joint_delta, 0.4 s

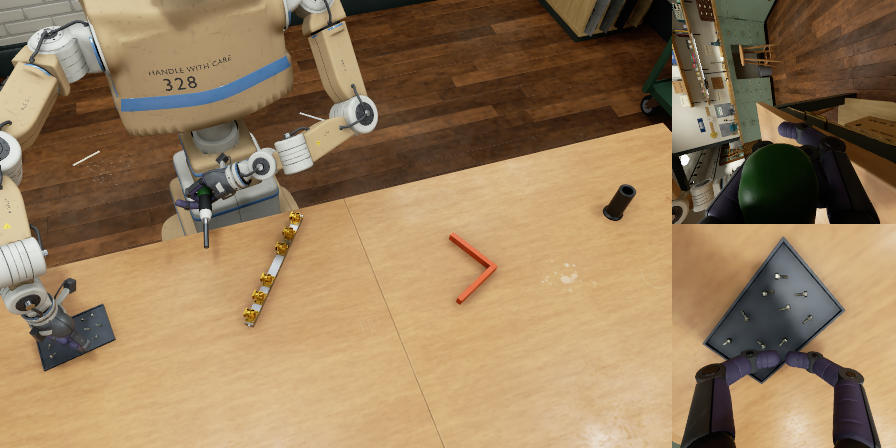R joints 94 36 -115 47 -73 17 57, 485 -450 23, 0 0 -100, 69 72 0, 5, tips 0 -12 129, 0 9 129. L joints 45 9 -68 97 -49 -6 42, 243 -152 69, -22 -88 -42, 10 41 -91, 0, tips 0 1 140, 0 19 72. Torso joints 427. Base. Camera 1150 -151 1131, -54 24 -81, 40 92 1

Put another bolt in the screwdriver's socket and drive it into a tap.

R493495501488502502509496t500505501i500498501 L502500499502499497501500t500494498i500470449 B500500500
